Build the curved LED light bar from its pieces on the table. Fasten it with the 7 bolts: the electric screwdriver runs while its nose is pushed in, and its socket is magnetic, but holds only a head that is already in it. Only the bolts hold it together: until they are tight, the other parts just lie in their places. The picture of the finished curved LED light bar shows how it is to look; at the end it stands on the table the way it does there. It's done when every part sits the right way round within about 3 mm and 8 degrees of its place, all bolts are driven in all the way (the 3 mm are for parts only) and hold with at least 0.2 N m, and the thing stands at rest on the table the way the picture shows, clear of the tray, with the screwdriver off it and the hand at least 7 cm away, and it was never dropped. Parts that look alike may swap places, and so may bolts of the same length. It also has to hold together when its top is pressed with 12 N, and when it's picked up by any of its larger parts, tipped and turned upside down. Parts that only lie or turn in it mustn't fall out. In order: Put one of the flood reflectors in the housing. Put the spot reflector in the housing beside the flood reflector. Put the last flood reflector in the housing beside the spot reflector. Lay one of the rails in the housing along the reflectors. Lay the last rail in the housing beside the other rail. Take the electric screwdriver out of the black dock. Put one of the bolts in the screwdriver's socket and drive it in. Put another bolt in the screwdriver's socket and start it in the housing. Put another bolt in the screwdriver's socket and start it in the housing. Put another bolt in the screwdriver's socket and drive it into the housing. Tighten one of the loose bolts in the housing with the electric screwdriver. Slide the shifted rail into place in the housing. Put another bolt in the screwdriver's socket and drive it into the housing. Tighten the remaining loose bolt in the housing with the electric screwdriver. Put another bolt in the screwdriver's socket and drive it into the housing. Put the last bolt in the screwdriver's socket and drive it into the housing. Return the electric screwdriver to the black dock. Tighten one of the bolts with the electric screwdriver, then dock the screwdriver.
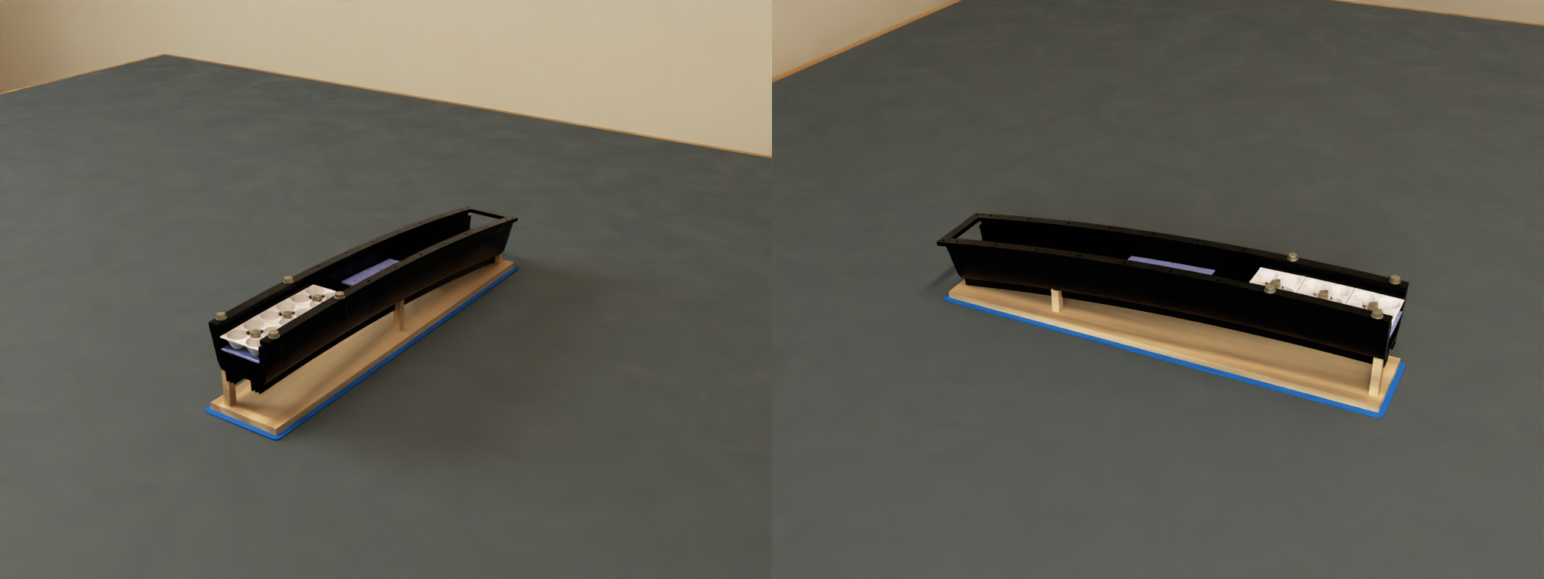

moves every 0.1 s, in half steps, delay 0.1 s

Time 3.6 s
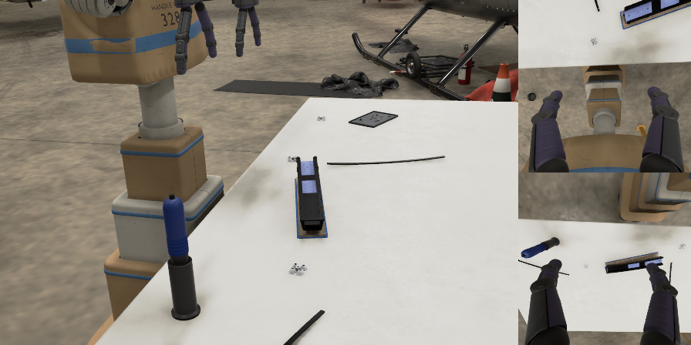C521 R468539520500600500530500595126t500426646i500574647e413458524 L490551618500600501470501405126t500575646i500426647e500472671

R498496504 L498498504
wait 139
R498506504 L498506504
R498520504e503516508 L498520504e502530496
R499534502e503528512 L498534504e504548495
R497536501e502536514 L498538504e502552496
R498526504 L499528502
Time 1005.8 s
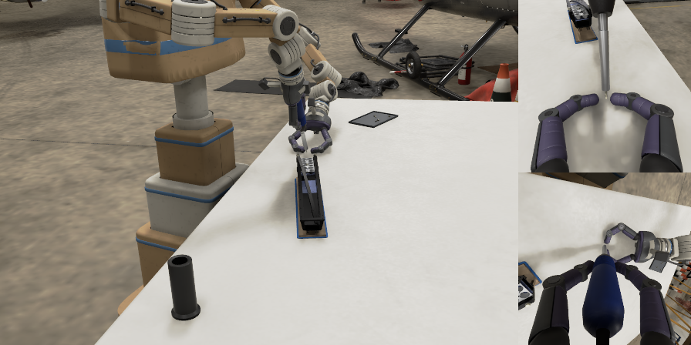C521 R520600618514587547529451582026t500478646i500521646e461527563 L525629632472550418405500532015t500516630i500485631e531571740

hold
hold
hold
hold
hold
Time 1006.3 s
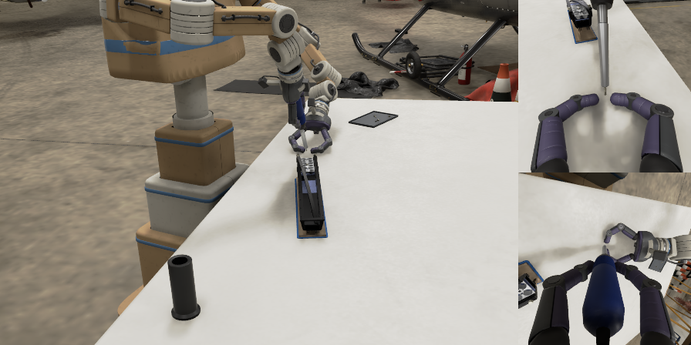C521 R520599618513587547529451582026t500478646i500521646e461526563 L525629632472550418405500532015t500516630i500485631e531571740

hold
hold
hold
Ri500477491
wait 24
R498494499
R498486495
R494474489 L499496502
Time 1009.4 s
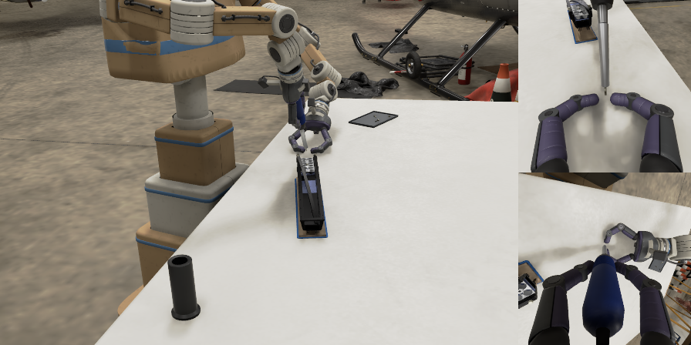C521 R520599618513587547529451582026t500478646i500521646e461526563 L525629632472550418405500532015t500516630i500485631e531571740

R490454478 L500488509501504492500
R489434466 L504476520502510481500t500501500i500499500
R492432455495498502500 L519466540504520467500
R499440445488494501500 L535462558509530451500
R507454437479490502500e515438516 L553470572512538444500
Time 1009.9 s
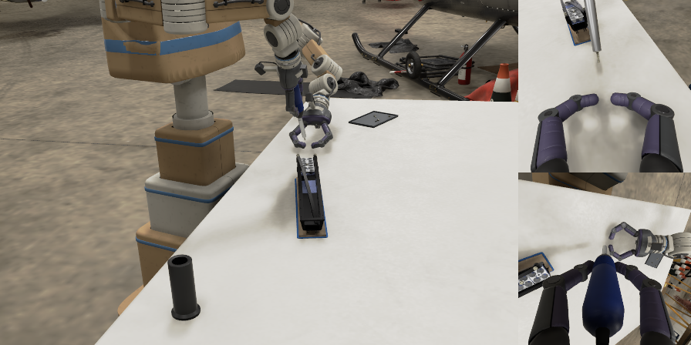C521 R518588610513588546529452583026t500478646i500520646e458519559 L527626636473555421409511539016t500517630i500484631e534568743

R512470435474488504500e526432529 L560484576514544445500
R514478430470486504500e531426543 L566490578514548445500
R517482424467484505500 L564494582515550448500
R517478424467484505500e537444559 L564492582516550450500
R516478426469484506500 L567490581517552453500
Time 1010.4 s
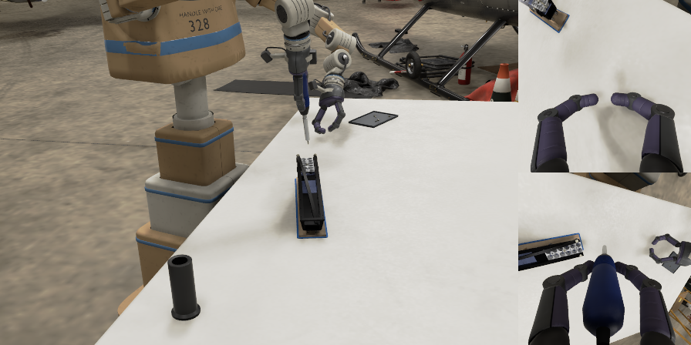C521 R522581592506596527520472594026t500478646i500521646e463503566 L542623656478575438444543571017t500517630i500484631e544552751

R517478424469484506500 L567490581518556455500
R517482429471486506500 L565492580521558459500
R514490440473488505500 L566492578522558462500
R508502453478488505500 L567492579524562462500
R501510474486492502500t500516494 L562492576524562467500e517454477
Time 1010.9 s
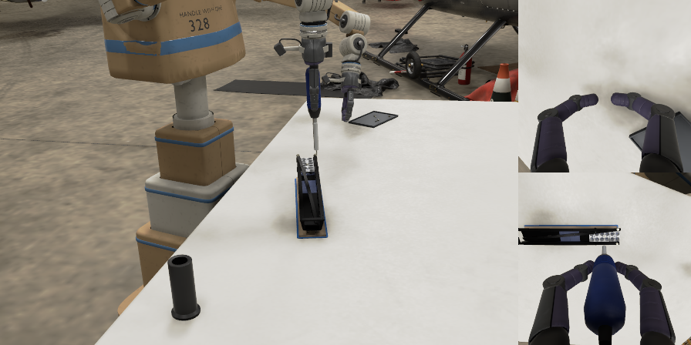C521 R527577573499600503508497600026t500478646i500521646e473497582 L560621678486590460503541591017t500517630i500484631e549539753

R498512490 L562492576525564470500
R494508499 L562490576525564474500
L564488577526566477500
L564492573528564482500
L563496568527560484500
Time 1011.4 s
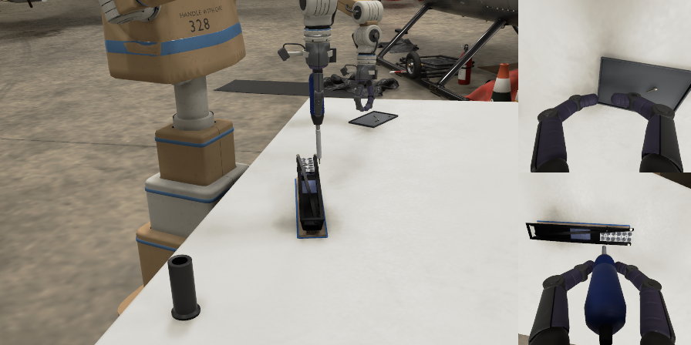C521 R527580569498600497504503600026t500478646i500521646e475499584 L577620698494599484560516578017t500517630i500484631e552529749

R494498499 L541506545520540489500
L518518523511522494500
Ri500476490 L501516507
hold
L496498500501500498500
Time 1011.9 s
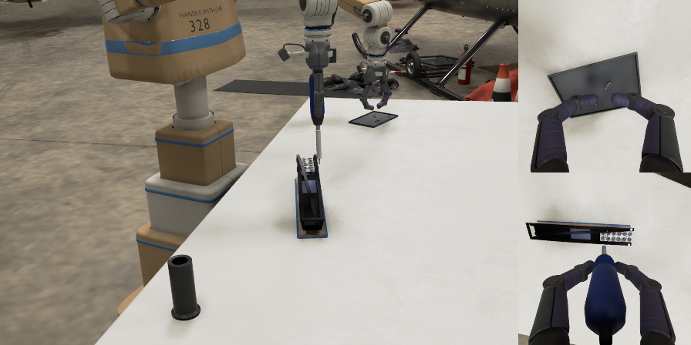C521 R527580569498600497504503600026t500478646i500521646e475499584 L587623709499600499582502557017t500517630i500484631e553528743

L496496498
hold
hold
hold
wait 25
R492498503
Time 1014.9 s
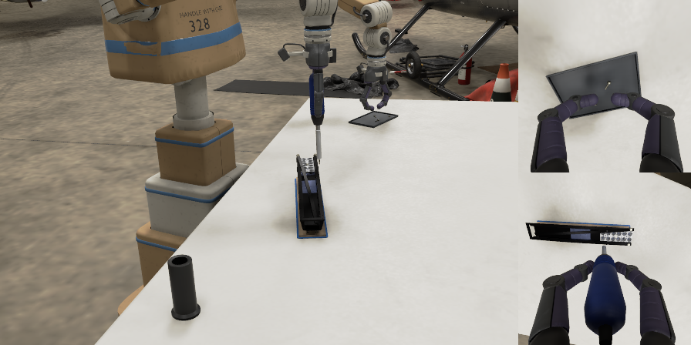C521 R527580569498600497504503600026t500478646i500521646e475499584 L587623709499600500582501557017t500517630i500484631e553528743

R488500508
R485498509
hold
hold
hold
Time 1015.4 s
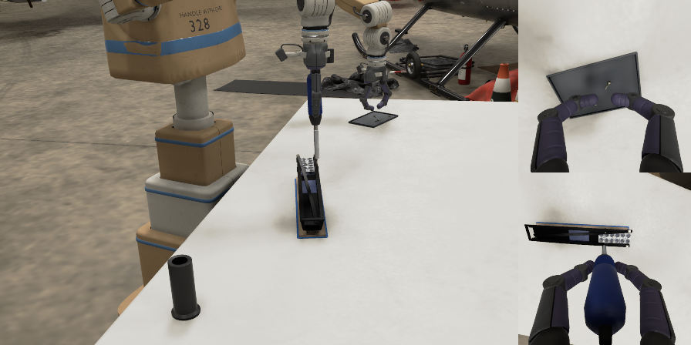C521 R526580570498600497504503600026t500478646i500521646e474498582 L587623709499600500582501557017t500517630i500484631e553528743

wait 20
Ri500476489
hold
hold
Ri500476490
hold
hold
hold
hold
hold
hold
hold
R492498503
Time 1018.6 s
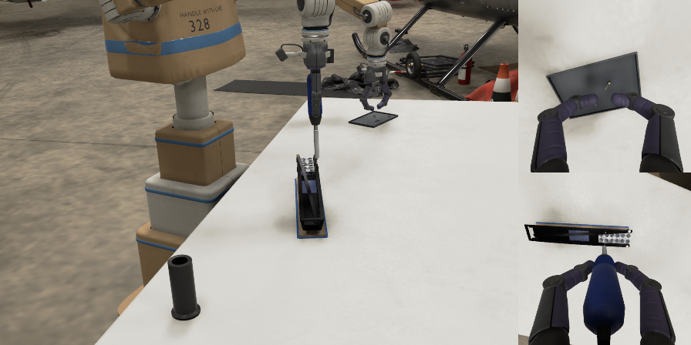C521 R526580570498600497504503600026t500478646i500521646e474498582 L587623709499600500582501557017t500517630i500484631e553528743

hold
hold
R496496500
R496498500
hold
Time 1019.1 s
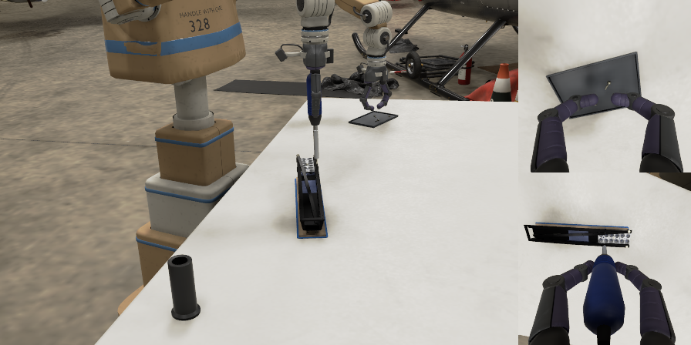C521 R526580571498600497504503600026t500478646i500521646e473498582 L587623709499600500582501557017t500517630i500484631e553528743

R494500499
hold
R493500501
hold
R493500501
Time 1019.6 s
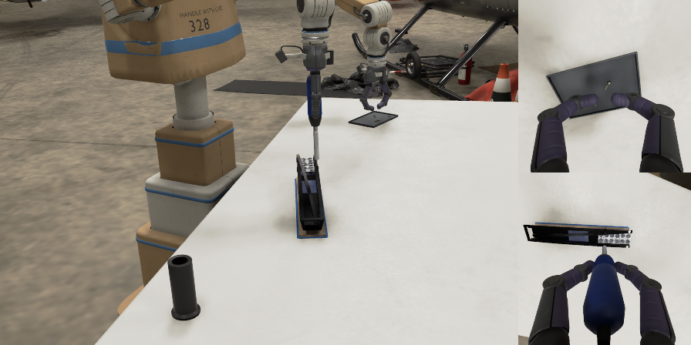C521 R526581571498600497504503600026t500478646i500521646e473499582 L587623709499600500582501557017t500517630i500484631e553528743

hold
R495500502
R495500502
R495500502
R494500499
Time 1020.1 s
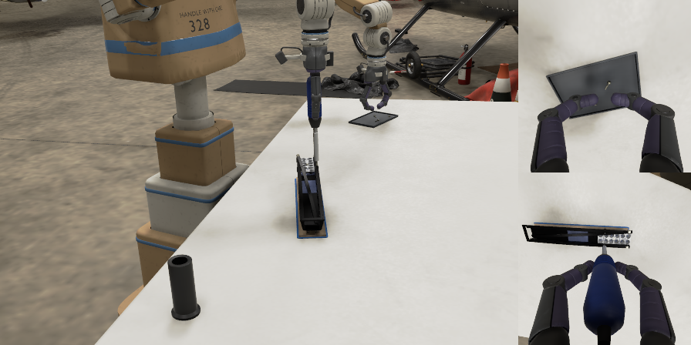C521 R526582571498600497504503600026t500478646i500521646e474499582 L587623709499600500582501557017t500517630i500484631e553528743

R494500499
hold
R495500502
R495500502
R495500502
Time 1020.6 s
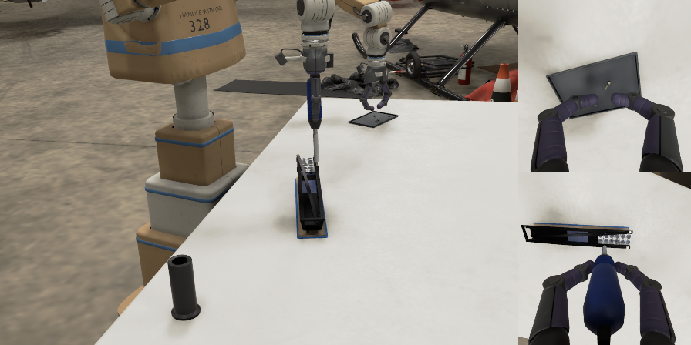C521 R526583571498600497504503600026t500478646i500521646e474500582 L587623709499600500582501557017t500517630i500484631e553528743

Rt500515495
R494500499
R494500499
R495500502
R495496502
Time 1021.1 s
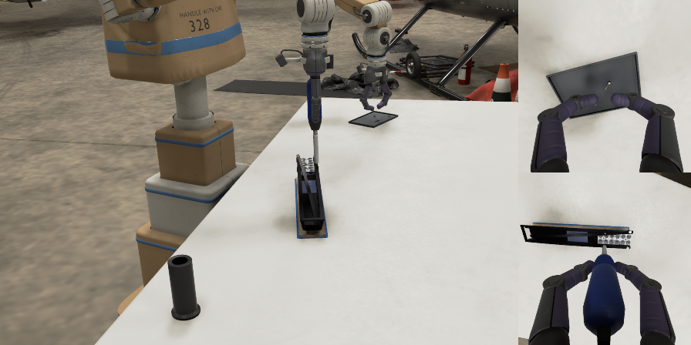C521 R526583571498600497504503600026t500478646i500520646e474500582 L587623709499600500582501557017t500517630i500484631e553528743

hold
hold
hold
hold
hold
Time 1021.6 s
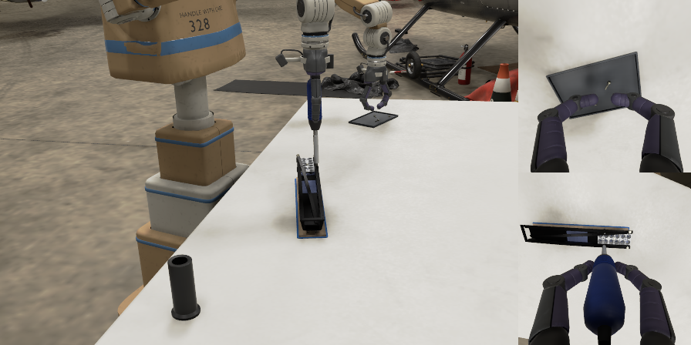C521 R526583571498600497504503600026t500478646i500520646e474500582 L587623709499600500582501557017t500517630i500484631e553528743

hold
hold
hold
hold
hold
